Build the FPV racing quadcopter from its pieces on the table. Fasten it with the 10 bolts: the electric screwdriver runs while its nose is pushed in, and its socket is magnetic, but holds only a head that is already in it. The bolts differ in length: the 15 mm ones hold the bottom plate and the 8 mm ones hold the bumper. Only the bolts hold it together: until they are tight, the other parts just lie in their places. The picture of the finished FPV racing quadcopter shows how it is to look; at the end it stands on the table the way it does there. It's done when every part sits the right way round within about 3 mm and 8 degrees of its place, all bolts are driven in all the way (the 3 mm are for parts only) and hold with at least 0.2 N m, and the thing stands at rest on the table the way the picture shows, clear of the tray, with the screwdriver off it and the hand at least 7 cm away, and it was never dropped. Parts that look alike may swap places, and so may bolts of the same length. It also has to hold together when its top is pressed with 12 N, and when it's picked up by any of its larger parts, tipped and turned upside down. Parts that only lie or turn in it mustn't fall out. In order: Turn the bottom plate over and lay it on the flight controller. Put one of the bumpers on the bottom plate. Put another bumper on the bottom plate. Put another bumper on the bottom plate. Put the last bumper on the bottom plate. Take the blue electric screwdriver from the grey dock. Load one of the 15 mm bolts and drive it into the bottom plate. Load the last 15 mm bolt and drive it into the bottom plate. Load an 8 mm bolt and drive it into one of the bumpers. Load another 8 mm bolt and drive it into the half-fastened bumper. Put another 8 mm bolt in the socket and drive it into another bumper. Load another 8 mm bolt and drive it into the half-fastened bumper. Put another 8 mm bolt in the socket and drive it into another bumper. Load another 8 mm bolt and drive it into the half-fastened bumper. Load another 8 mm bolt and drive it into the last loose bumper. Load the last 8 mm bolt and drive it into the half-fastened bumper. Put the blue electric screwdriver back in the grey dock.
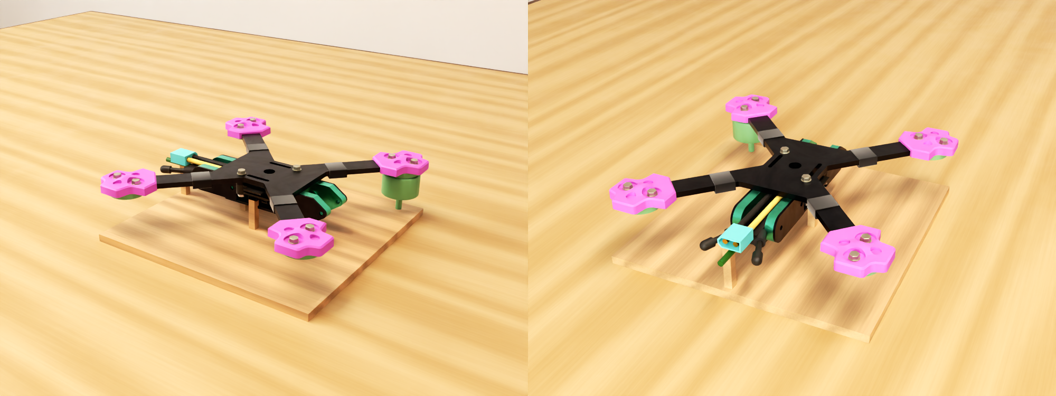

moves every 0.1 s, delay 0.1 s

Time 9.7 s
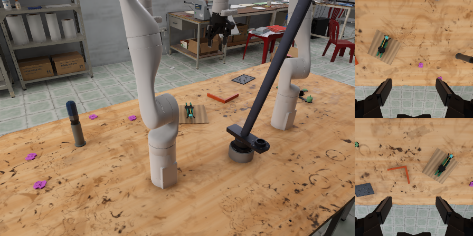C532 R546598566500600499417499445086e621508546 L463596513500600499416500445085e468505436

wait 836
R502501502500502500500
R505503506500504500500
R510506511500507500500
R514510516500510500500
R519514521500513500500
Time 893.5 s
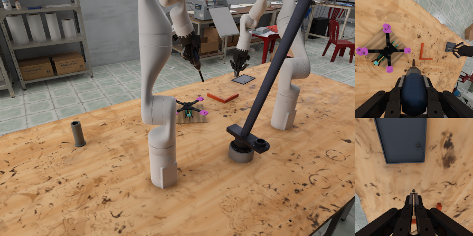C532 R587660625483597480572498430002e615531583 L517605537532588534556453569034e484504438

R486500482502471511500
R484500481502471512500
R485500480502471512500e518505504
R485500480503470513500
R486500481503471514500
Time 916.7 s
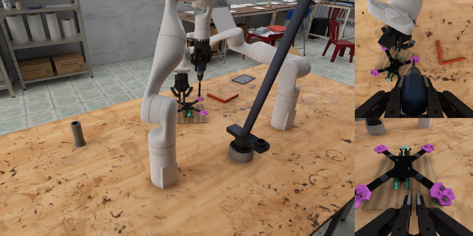C532 R502671557501564423400500499008e576599605 L525625557500600501588500548034e503526483

hold
hold
hold
hold
hold
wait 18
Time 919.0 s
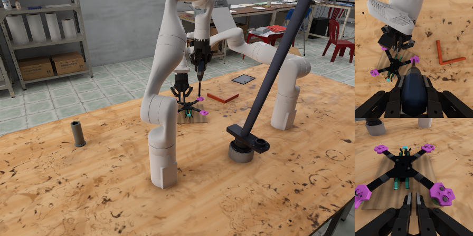C532 R502671557501564423400500499008e576599605 L525625557500600501588500548034e503526483

hold
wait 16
R501501500
R501502500 L500500500
R501503501 L499501500499500500500
R500504500 L499501500
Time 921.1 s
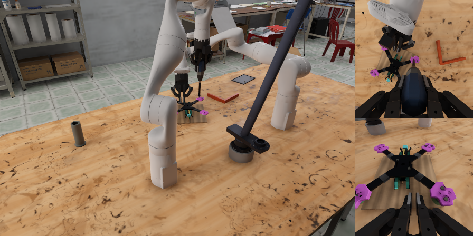C532 R503671557501564423400500499008e576599605 L525625557500600500588500548034e503526483

R500505500e500507501 L499501501
R500506499
R500504500
R500503501
hold
hold
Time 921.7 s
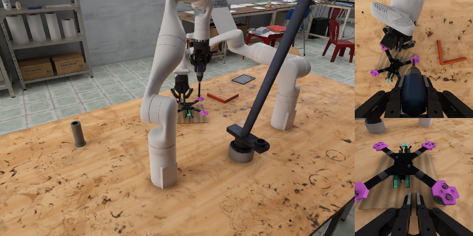C532 R503673557501564423400500498008e576602605 L525626557500600500588500548034e503527484

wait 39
L500500500
hold
L500501500
L501501500
L500501500
L500501500
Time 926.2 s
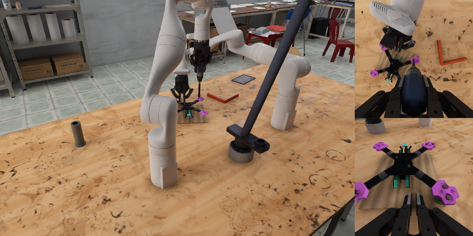C532 R503673557501563423400500498008e576602605 L525627557500600500588500548034e503527484

L500501500
L500501500
hold
L500500500
hold
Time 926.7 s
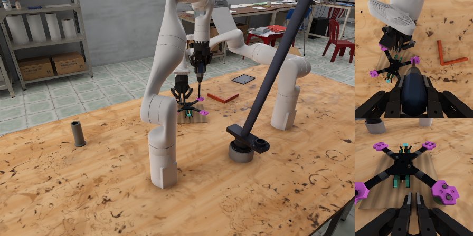C532 R503673557501563423400500498008e576602605 L525627557500600500588500548034e504527485

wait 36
L500502500
L500503500
L500505500
L500506500
hold
L500505500
L500506500
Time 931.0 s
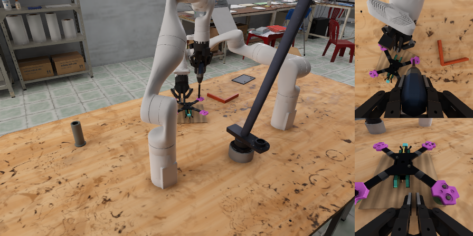C532 R503673557501563423400500498008e576602605 L525628557500600500588500548034e504527485

hold
L500506500
L500506500
hold
L500506500
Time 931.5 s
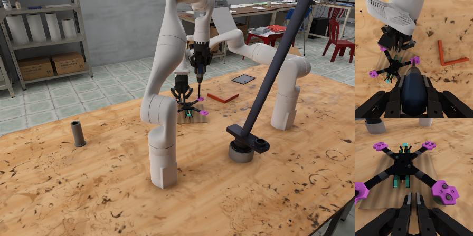C532 R503673557501563423400500498008e576602605 L525628557500600499588500548034e504527485

hold
hold
L500506500
hold
L500507500
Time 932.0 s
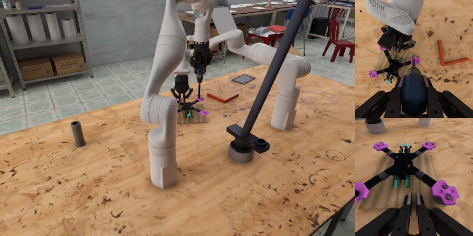C532 R503673557501563423400500498008e576602605 L525629557500600499588500548034e504528485

hold
hold
hold
hold
hold
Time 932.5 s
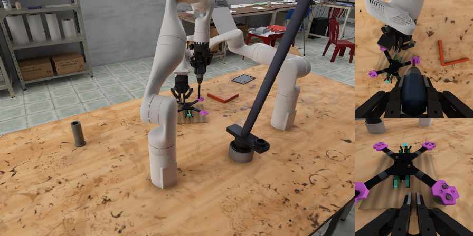C532 R503673557501563423400500498008e576602605 L525629557500600499588501548034e504528485

L500507500
hold
hold
hold
hold
